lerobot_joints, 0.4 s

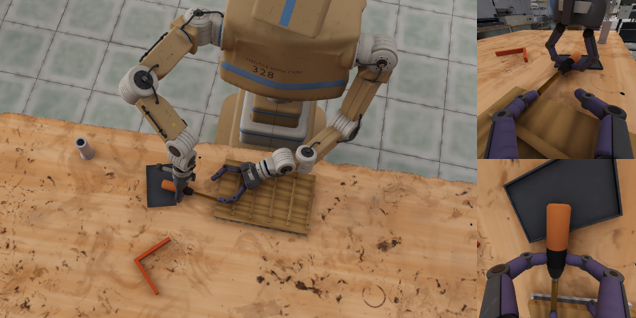R joints 110 28 -123 95 -62 4 -17, 460 -266 20, 14 -2 -99, -98 13 -14, 23, tips 0 -20 130, 0 19 130. L joints 24 -6 -37 85 -33 -30 105, 438 -153 34, 42 -84 -35, -90 -44 -1, 59, tips 0 38 146, 0 -38 147. Torso joints 390. Base. Camera 995 -34 1742, -37 -4 -93, -16 99 2
{"right_j1.pos": 109.7, "right_j2.pos": 28.3, "right_j3.pos": -122.6, "right_j4.pos": 94.9, "right_j5.pos": -62.4, "right_j6.pos": 4.1, "right_j7.pos": -17.1, "right_grip.pos": 18, "right_thumb_x.pos": 0.0, "right_thumb_y.pos": -20.3, "right_thumb_z.pos": 129.9, "right_index_x.pos": 0.0, "right_index_y.pos": 19.4, "right_index_z.pos": 129.7, "left_j1.pos": 24.5, "left_j2.pos": -6.0, "left_j3.pos": -36.9, "left_j4.pos": 84.9, "left_j5.pos": -32.8, "left_j6.pos": -29.5, "left_j7.pos": 105.1, "left_grip.pos": 47, "left_thumb_x.pos": 0.0, "left_thumb_y.pos": 37.8, "left_thumb_z.pos": 145.9, "left_index_x.pos": 0.0, "left_index_y.pos": -38.2, "left_index_z.pos": 146.8, "t1.pos": 390.0, "forward.pos": 0.0, "left.pos": 0.0, "turn_left.pos": 0.0}

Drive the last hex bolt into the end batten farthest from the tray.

{"right_j1.pos": 109.8, "right_j2.pos": 28.7, "right_j3.pos": -122.6, "right_j4.pos": 95.0, "right_j5.pos": -62.2, "right_j6.pos": 4.2, "right_j7.pos": -17.5, "right_grip.pos": 7, "right_thumb_x.pos": 0.0, "right_thumb_y.pos": -6.4, "right_thumb_z.pos": 121.9, "right_index_x.pos": 0.0, "right_index_y.pos": -1.3, "right_index_z.pos": 117.1, "left_j1.pos": 24.6, "left_j2.pos": -6.1, "left_j3.pos": -36.8, "left_j4.pos": 84.2, "left_j5.pos": -33.2, "left_j6.pos": -29.5, "left_j7.pos": 105.4, "left_grip.pos": 46, "left_thumb_x.pos": 0.0, "left_thumb_y.pos": 37.6, "left_thumb_z.pos": 145.9, "left_index_x.pos": 0.0, "left_index_y.pos": -37.2, "left_index_z.pos": 147.2, "t1.pos": 389.9, "forward.pos": 0.1, "left.pos": 0.1, "turn_left.pos": 0.0}
